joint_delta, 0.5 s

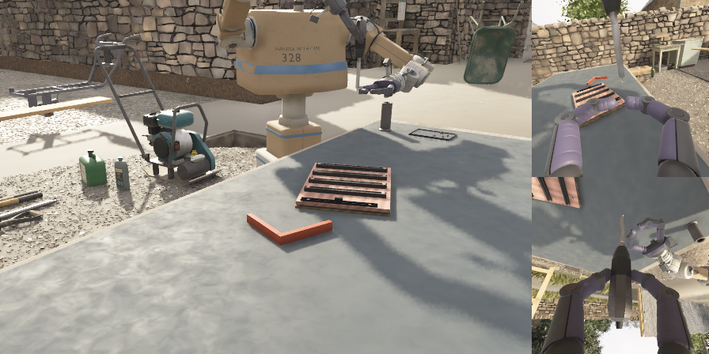R joints 128 12 -96 59 -68 35 1, 530 -47 1120, 27 53 -80, -89 46 0, 22, tips 0 -19 146, 0 20 145. L joints 56 34 -63 94 -17 10 144, 516 5 956, 38 -92 -7, -92 -37 -9, 10, tips 0 14 130, 0 -13 131. Torso joints 408. Base. Camera 1783 -871 1196, -87 37 -33, 39 92 0

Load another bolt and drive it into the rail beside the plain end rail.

R501500499499499501500485t500532484i500455469 L696647395535280564285499t500501500i500500500 B500500500
